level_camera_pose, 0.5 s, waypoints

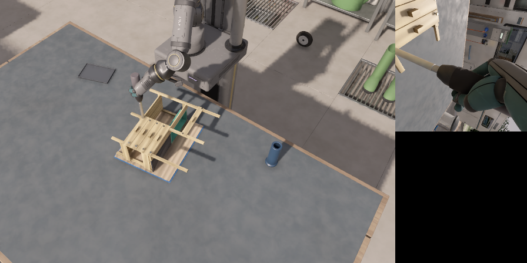R -217 892 837, -58 63 51, -60 9 -80, 0, tips 11 42 102, 17 44 102, 4 30 99. Base. Camera 1138, 1 81 59, 100 -1 0
R446723459442563551440509420000t500500500i500500500m500500500 B500500500

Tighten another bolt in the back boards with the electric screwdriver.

R446724459442565550440509420000t509525485i499483491m500497498 B501501500
